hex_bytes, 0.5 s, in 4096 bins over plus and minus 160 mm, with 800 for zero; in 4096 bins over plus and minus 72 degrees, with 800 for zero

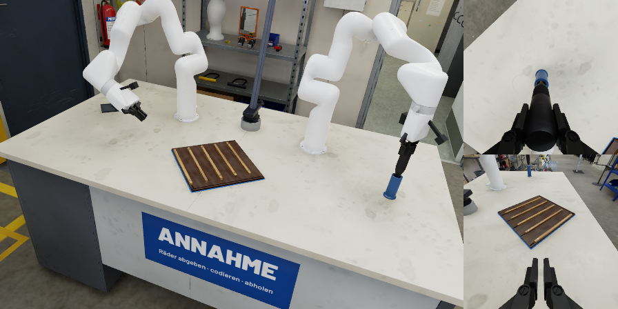R -333 649 1321, 79 53 -31, -35 -1 -94, 8. L 675 591 1074, 2 100 0, -82 2 -57, 35. Camera 805, 4 52 85, 100 -7 0

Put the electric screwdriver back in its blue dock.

800800800800800800E618067F3870800800800FFF
